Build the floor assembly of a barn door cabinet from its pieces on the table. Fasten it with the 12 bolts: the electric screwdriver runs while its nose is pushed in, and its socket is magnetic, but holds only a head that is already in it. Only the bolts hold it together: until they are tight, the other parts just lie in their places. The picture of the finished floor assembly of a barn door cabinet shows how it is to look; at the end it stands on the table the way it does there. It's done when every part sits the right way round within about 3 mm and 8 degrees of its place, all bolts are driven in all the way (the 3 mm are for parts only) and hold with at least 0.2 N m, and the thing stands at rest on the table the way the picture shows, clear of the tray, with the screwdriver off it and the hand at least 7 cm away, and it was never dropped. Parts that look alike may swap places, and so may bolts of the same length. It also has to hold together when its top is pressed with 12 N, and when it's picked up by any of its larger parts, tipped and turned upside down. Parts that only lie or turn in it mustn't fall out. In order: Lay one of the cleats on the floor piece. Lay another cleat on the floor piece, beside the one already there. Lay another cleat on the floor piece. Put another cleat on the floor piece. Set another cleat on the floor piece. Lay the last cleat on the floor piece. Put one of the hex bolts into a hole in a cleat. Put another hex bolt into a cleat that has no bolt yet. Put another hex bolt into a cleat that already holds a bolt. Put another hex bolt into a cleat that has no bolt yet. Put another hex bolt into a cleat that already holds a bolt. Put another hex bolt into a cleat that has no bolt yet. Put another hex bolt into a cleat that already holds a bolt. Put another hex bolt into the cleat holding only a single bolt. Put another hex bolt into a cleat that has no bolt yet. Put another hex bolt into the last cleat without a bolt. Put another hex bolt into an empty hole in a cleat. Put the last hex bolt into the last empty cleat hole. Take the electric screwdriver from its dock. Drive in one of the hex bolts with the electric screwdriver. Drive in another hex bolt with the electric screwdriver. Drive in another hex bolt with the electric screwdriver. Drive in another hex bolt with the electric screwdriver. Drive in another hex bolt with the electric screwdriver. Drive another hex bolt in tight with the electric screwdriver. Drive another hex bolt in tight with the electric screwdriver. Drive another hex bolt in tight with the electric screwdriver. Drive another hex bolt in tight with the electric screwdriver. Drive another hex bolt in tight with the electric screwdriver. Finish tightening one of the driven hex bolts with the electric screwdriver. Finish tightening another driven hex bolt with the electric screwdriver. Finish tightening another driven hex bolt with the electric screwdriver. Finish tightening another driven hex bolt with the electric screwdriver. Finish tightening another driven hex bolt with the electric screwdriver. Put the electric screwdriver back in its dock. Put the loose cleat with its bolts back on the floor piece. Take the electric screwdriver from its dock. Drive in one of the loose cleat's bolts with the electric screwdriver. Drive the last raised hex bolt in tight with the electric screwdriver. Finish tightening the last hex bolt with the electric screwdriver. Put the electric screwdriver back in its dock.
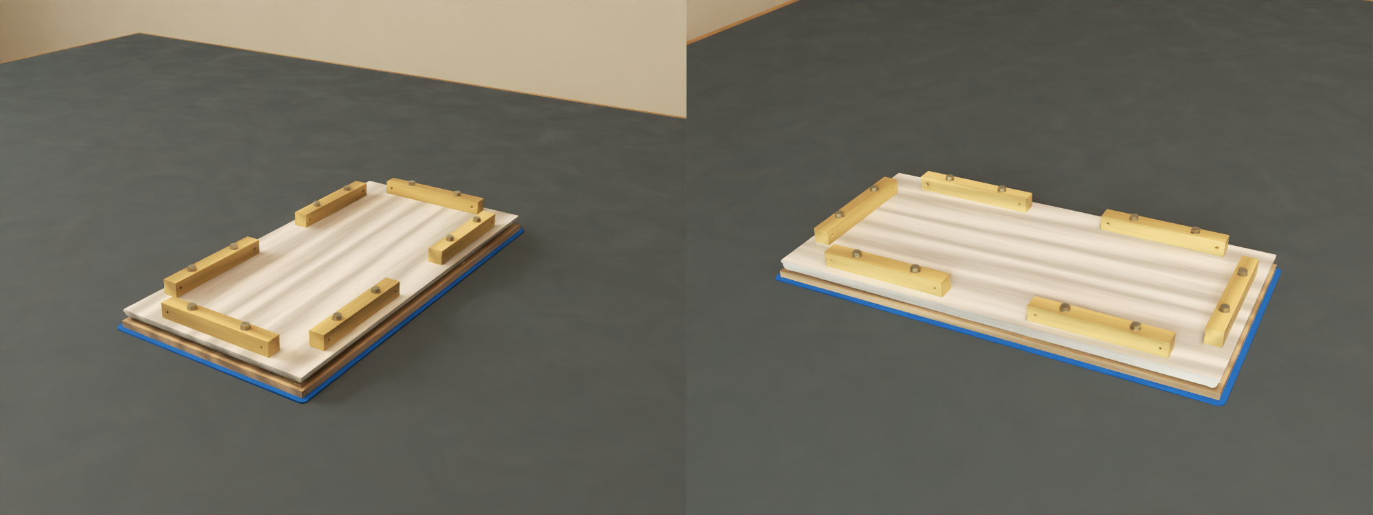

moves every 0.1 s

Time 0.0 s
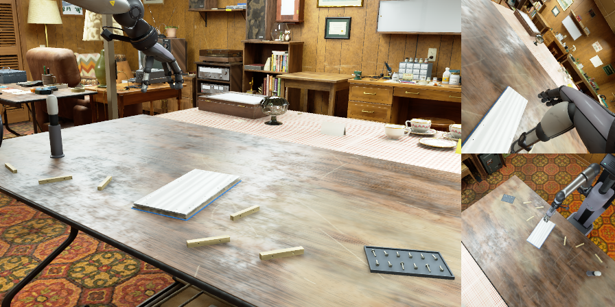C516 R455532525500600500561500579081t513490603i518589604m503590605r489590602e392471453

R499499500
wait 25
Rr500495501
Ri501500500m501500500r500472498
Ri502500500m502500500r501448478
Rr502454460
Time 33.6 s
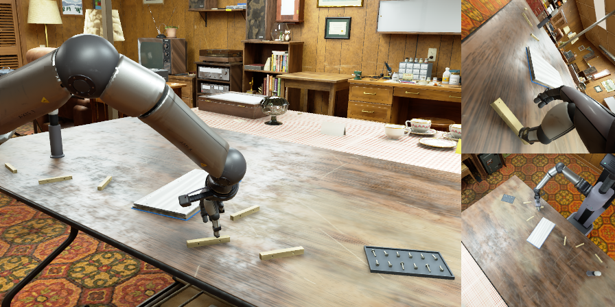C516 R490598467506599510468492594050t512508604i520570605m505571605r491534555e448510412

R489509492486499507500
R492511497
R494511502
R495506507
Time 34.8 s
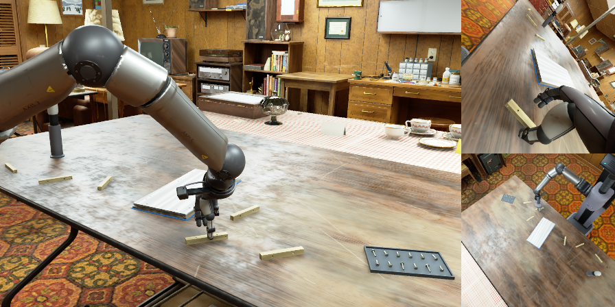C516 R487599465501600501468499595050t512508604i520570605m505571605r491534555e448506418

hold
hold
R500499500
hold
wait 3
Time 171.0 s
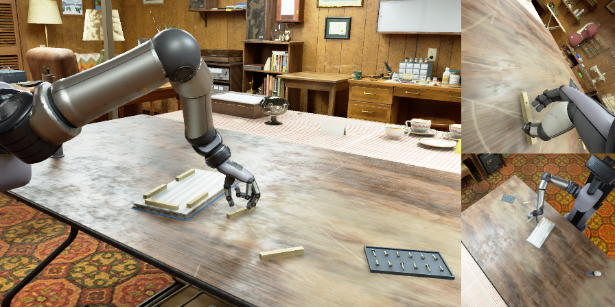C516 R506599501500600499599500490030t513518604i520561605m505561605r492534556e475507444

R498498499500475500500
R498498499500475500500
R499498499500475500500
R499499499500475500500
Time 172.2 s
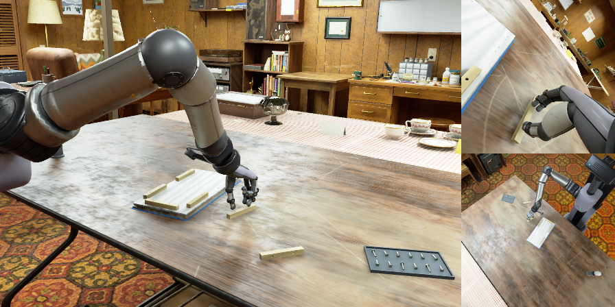C516 R505598500500600500578500563030t513518604i520561605m505561605r492534556e474507427

R499499500500475500500
R499499500500475500500
R500499500500476500500
R500498500500476499500
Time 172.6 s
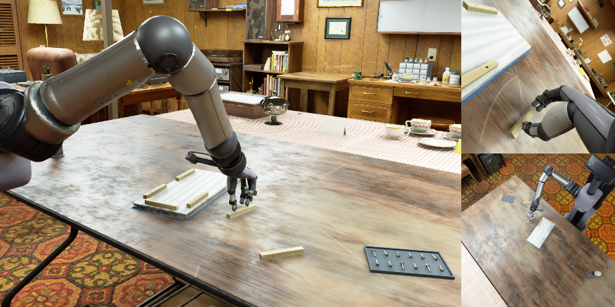C516 R505598500500600500555500584030t513518604i520561605m505561605r492534556e472502432

R500498500501476499500e482476552
R499497500501475500500
R499498500500475500500
R499498500500475500500
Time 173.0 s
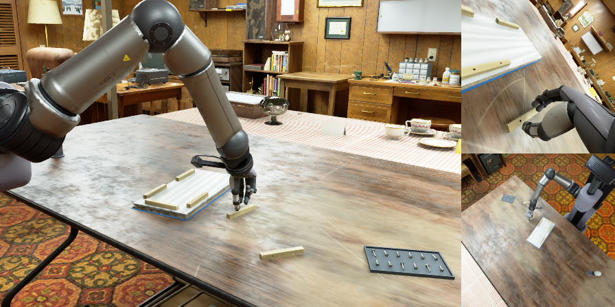C516 R506598500501600500531499595030t513518604i520561605m505561605r492534556e467495447

R498499499500475500500
R498499499500475500500
R499499499500475500500
R499499499499475500500
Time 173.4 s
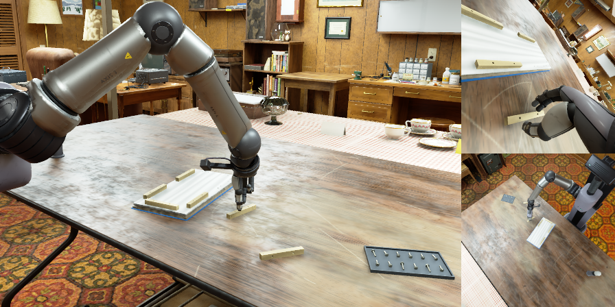C516 R506598500501600501508499600030t513518604i520561605m505561605r492534556e467497452

R499499499499475500500
R498499499500475500500
R498499499500475500500
R499499499500475500500
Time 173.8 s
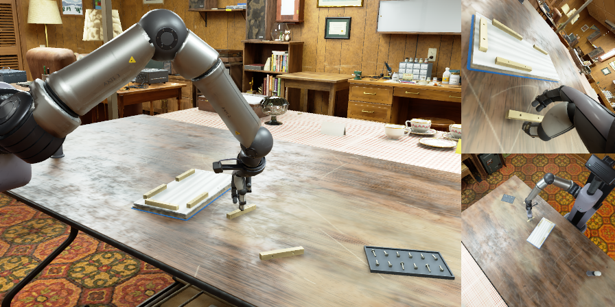C516 R505598499501600500477500597030t513518604i520561605m505561605r492534556e468500455

R499499499500475500500
R499499499500475500500
R498499499500475500500e505513511
R499499499500475500500
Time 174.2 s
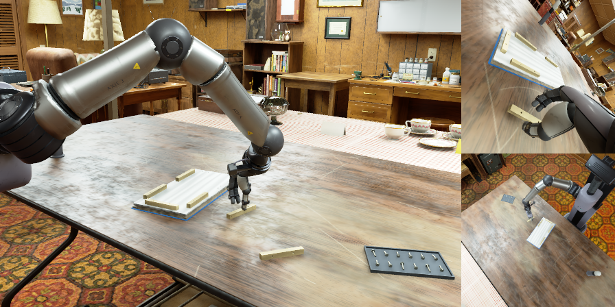C516 R506598499501600501452500588030t513518604i520561605m505561605r492534556e470504457

R499500499500477500500
R499503500500479500500
R499506500500485500500
R499510499500490500500
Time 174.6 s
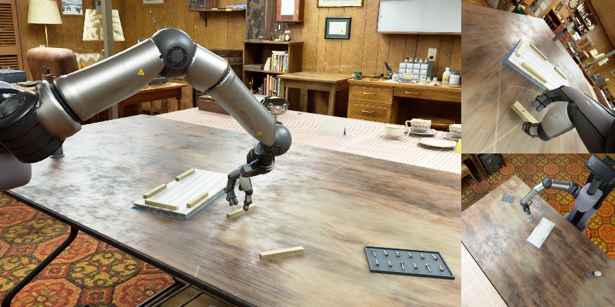C516 R506598499500600501434500575030t513518604i520561605m505561605r492534556e472508460

R498511499
R498510500500497500500
R498507501
hold
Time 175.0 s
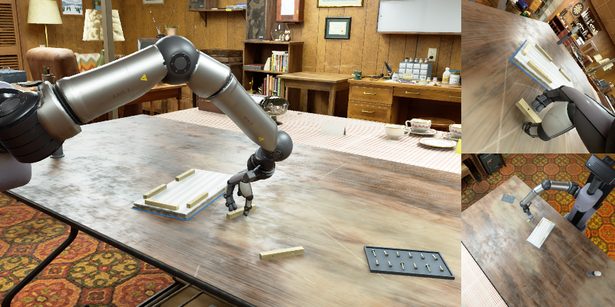C516 R505602499500600501429500571030t513518604i520561605m505561605r492534556e473511461

hold
hold
Rt500502500i500497500m500497500
Rt500504500i500495500m500495500
Rt500504500i500495500m500495500
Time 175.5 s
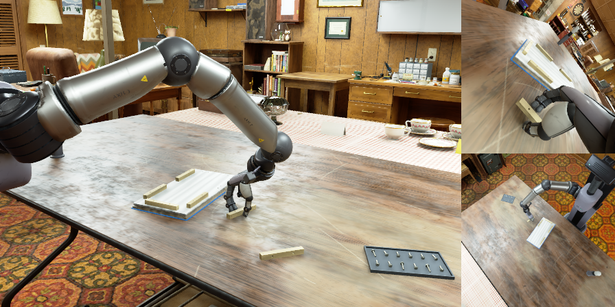C516 R505602499500600501429500570026t513520604i520558605m505558605r492534556e473511461

Rt500504500i500495500m500495500
Rt500504500i500495500m500495500
Ri500495500m500495500
Rt500503500i500495500m500494500
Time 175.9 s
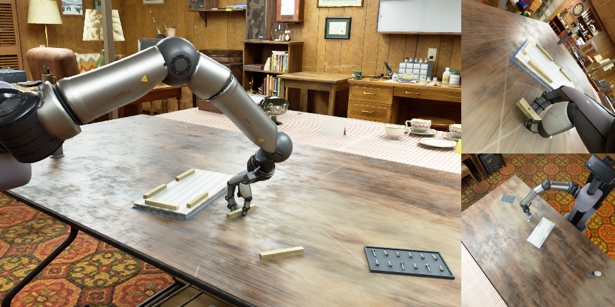C516 R505602499500600501429500571015t513524604i520552605m505552606r492534556e473511461

Rt500504500i500494500m500494500
Ri500494500m500494500
Ri500494500
Rt500503499i499498499m500498499
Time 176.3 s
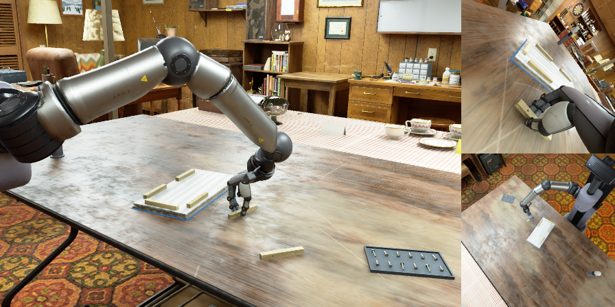C516 R505602499500600501429500571009t513526605i521547606m505547606r492534556e473511461

Rt500508498i499497498m500497498r500500498
Rt501513496i498496498m500495497
Ri499496498r500500497
Rt501512496i499494498m499494497
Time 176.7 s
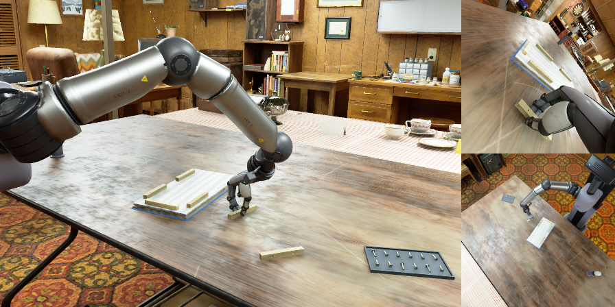C516 R505602499500600501429500571007t513527604i520547606m506547606r492534554e473511461

Rr500500498
Rr500500498
Rr500500498
Rr500500498
Rr500500498
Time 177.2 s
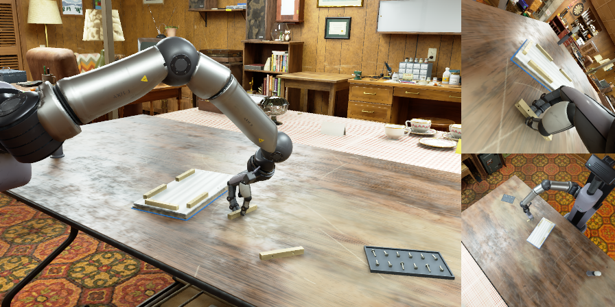C516 R505602499500600501429500571007t513527604i520547606m505547606r492534550e473511461

Rr500500498
Rr500501498
hold
R499496500
R499492500501501499500r500501499
R498487501502504497500
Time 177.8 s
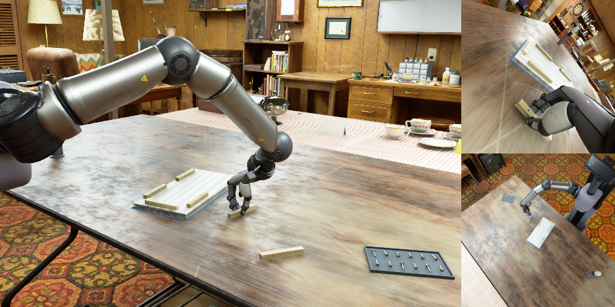C516 R505602499500600501429500571007t513527604i520547606m505547606r492535548e473511461

R497484502505507494500
R496483506507511491500
R494484509509513489500
R493485514510515488500e489473481
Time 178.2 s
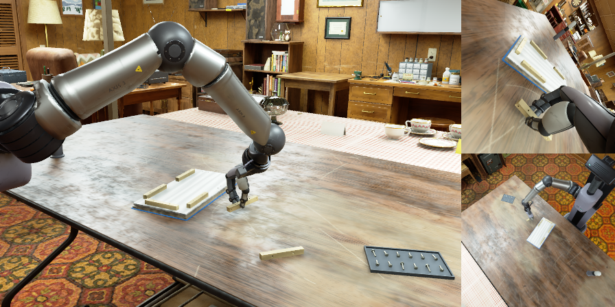C516 R505597501508599507436500577007t513527604i520547606m505547606r492536547e470503456

R491486519510516487500
R489486526509517487500
R487487533508518486500
R485489540507519487500
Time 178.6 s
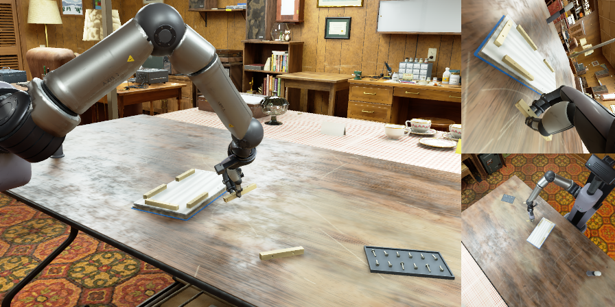C516 R503593508524596514451500587007t513528604i520547606m505547606r492536547e467496451

R483490547505520488500
R482492552503521490500
R481492557502521492500
R480494560501522496500
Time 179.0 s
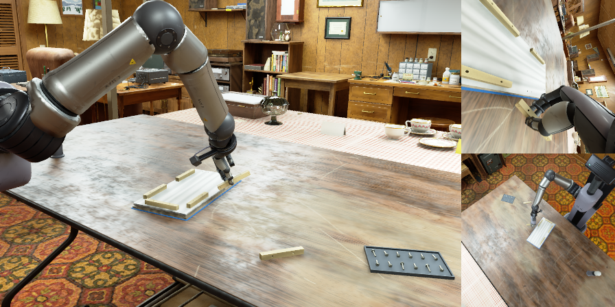C516 R498590524538592511471500596007t513528604i520547606m505547606r492536547e467497451

R480495562501522499500e501516533
R481497562500522502500
R482500562500522505500e481510556
R483501558500521508500
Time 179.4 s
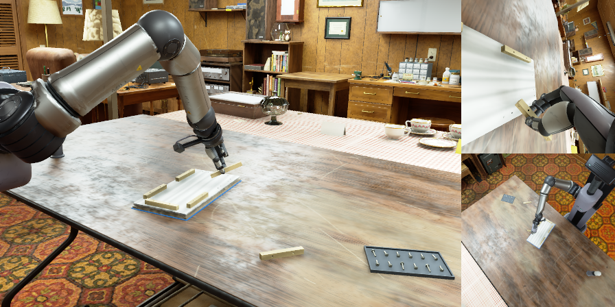C516 R493590542539592501495501600007t513528604i520547606m505547605r492536547e465500464

R484502554501520510500
R486503547502519513500
R488505540503518514500
R491507532504518516500
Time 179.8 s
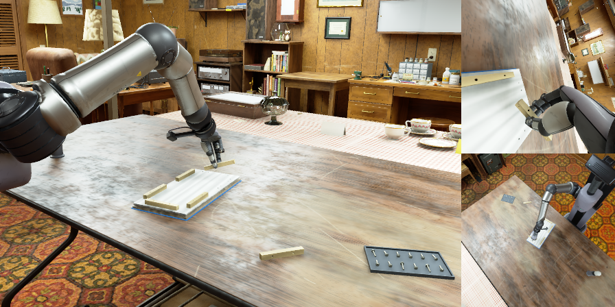C516 R488591558527596495516500599007t513528604i520547606m505547605r492536547e461506477

R493507526504517516500
R495507519505516516500
R497507514505515515500
R498506509505513512500i498493498
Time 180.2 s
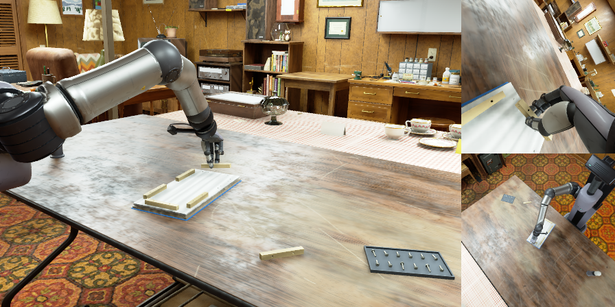C516 R486594565509600496534500594007t513528604i520547606m505547605r492536547e463514480

R499504506505510509500
hold
R499500501502503503500t501511497
hold
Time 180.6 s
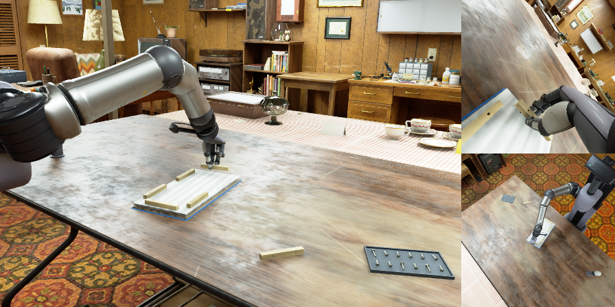C516 R486595567501600500542500591007t513528604i520546606m505547605r492536547e463516481

hold
Ri499494497
hold
Rt501512496
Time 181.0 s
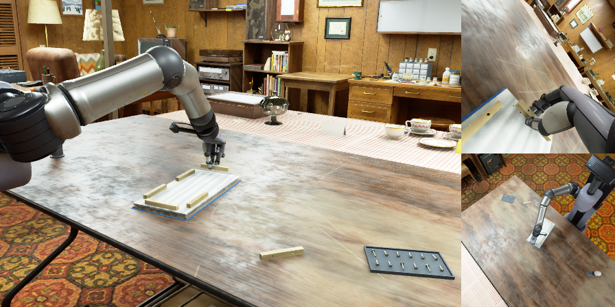C516 R486595567500600500542500591007t513527604i520546606m505546605r492536547e464516480

hold
hold
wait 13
R499500500
R499503501
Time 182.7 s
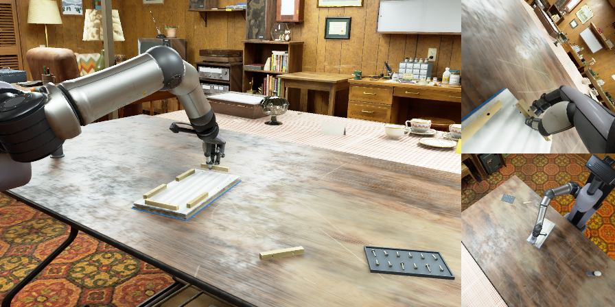C516 R486595567500600500542500591007t513527604i520546605m505546605r492536547e464516480

R500506503
R499508503
R499508502
R499506501
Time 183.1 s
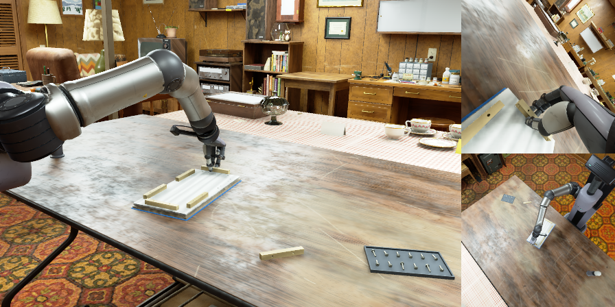C516 R486597568500600500542500591007t513527604i520546605m505546605r492536547e463518482

R499505500
hold
hold
hold
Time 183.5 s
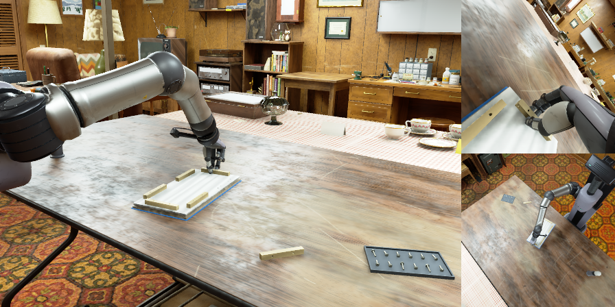C516 R486599568500600500542500591007t513527604i520546605m505546605r492536547e463519482

hold
hold
hold
hold
hold
Ri499494498
hold
Rm500495498
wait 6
Rt501510497i499495498
Rt500504499i500498499m500498499
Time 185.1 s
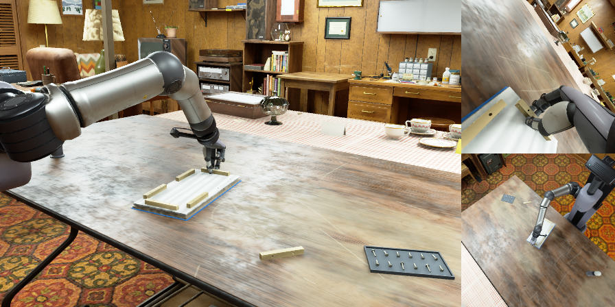C516 R486599568500600500542500591007t513527604i520547605m505547606r492536547e463519482

Rt500499500i500501500m500501500
Rt500498500i500502500m500502500
Rt500497500i500503500m500503500
Rt500496500i500504500m500504500
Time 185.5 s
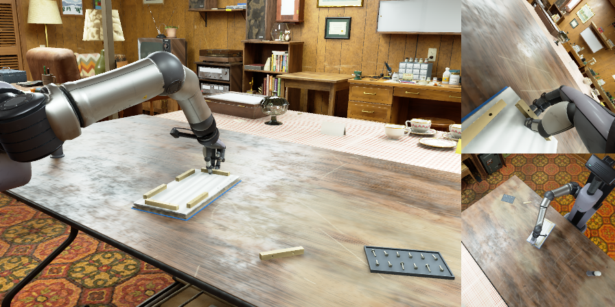C516 R486599568500600500542500591012t513524604i520549605m506549605r492536547e463519482

Rt500493500i500510500m500512500r500499503
Rm500513500r500498505
Rm500507500r500498505
Rt500498500m500501500r500499505
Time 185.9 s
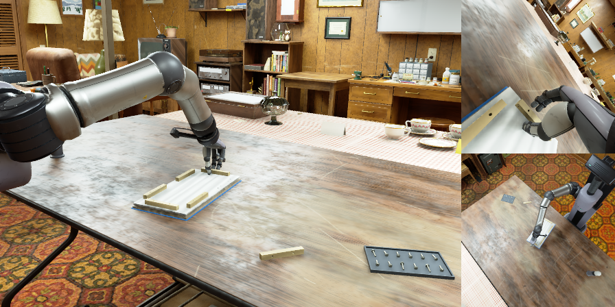C516 R486599568500600500542500591028t513519604i520558605m506561605r492534552e463519482

hold
R499496500
R499492500m500499500
R502482505r500500501
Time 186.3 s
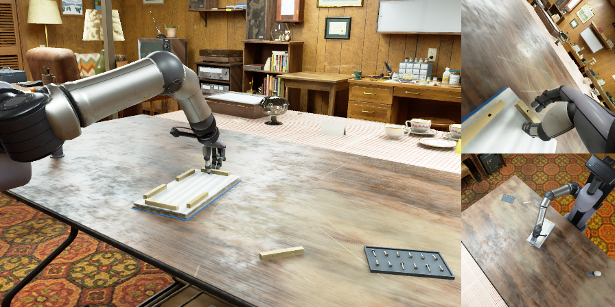C516 R486598568500600500542500591028t513518604i520558605m506559605r492533555e463519482

R504474510t500502500
R507471515
R507474515
R505481512
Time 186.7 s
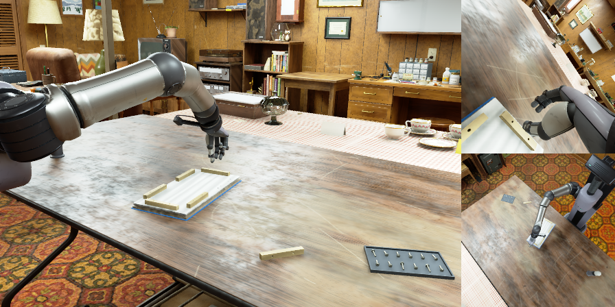C516 R488590572500600500542500591026t513520604i520558605m505559605r492533555e464519482

hold
hold
hold
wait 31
R499498499500502499500
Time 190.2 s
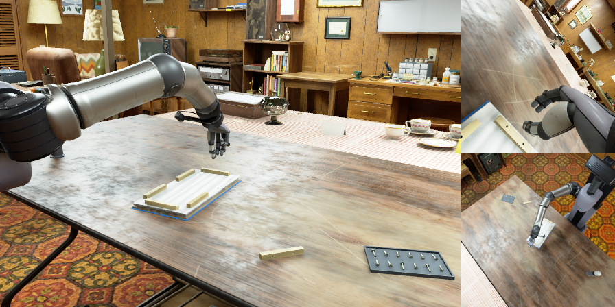C516 R489588573500600500542500591026t513520604i520558605m505559605r492533555e463520483

R499496498500504499500
R499492494501509497500
R500490490501514496500e484472503
R501488485501519495500
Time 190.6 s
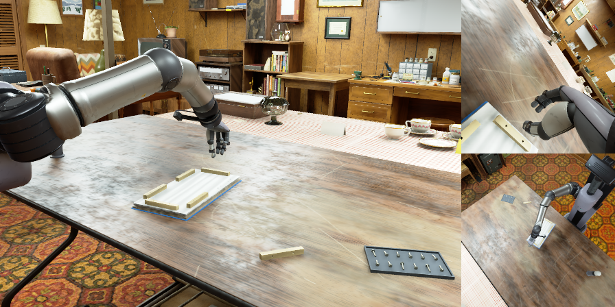C516 R489587572503600501549498587026t513520604i520558605m506559605r492533555e461516483

R502487480501522494500
R504488475501523493500
R506488469500524493500
R507489462500524493500
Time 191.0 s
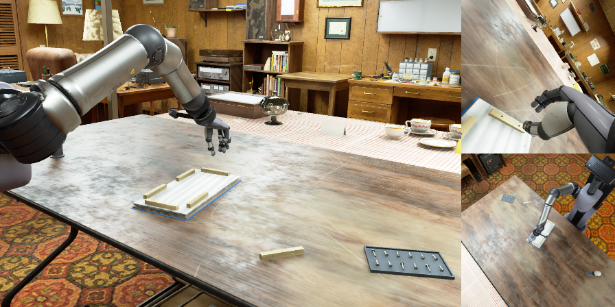C516 R490583565509600500568494573026t513520604i520558605m506559605r492533555e453504484

R507491456499524493500
R508493450499524493500
R509494446499524493500
R511496442498524493500
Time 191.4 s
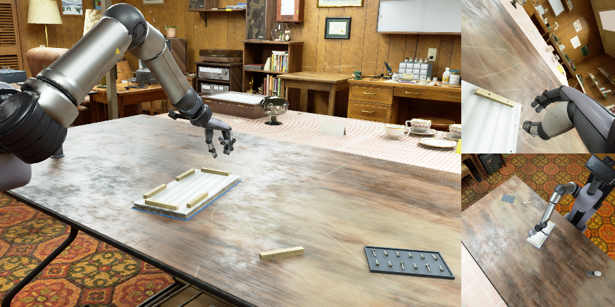C516 R493581551516599496583489554026t513520604i520558605m506559605r492533555e443495484

R512498440498524493500e476482497
R512499438497524494500
R512500437497523494500
R511500435496522494500
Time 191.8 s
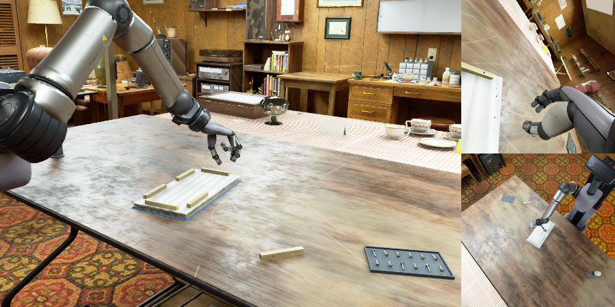C516 R497581532521597489593484532026t513520604i520558605m506559605r492533555e437490482

R511501435496521495500e489491496
R511502435496521495500
R512502435496521495500
R513504435495521496500
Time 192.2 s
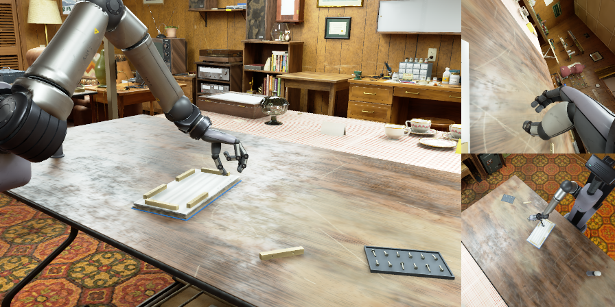C516 R500582511522596481597479511026t513520604i520558605m506559605r492533555e434487481

R514505435495521496500
R513506436495520496500
R513506436495520496500e507504501
R512506436494520497500
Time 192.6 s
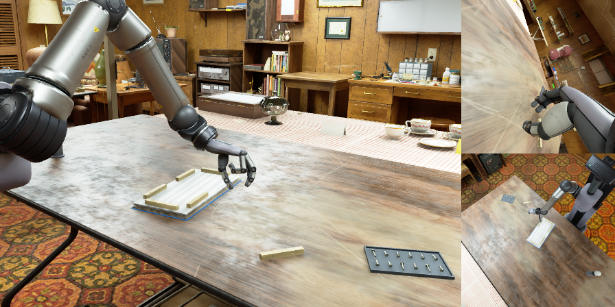C516 R505583491521593471596475490026t513520604i520558605m506559605r492533555e436487480

R511505436494521497500
R511506435494522497500
R511507435494522497500
R511507434493522498500
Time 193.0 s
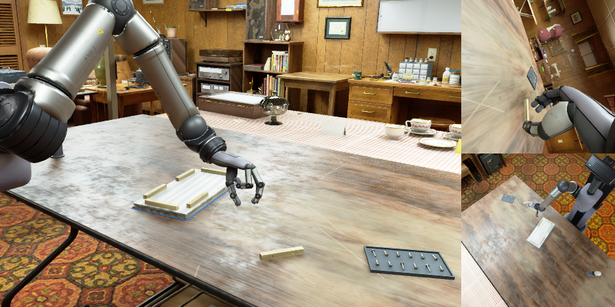C516 R508585470516591461591471470026t513520604i520558605m506559605r492533555e441489479

R511507434493523498500
R511507437493523499500e528514493
R511508441493523499500
R511509447493523500500
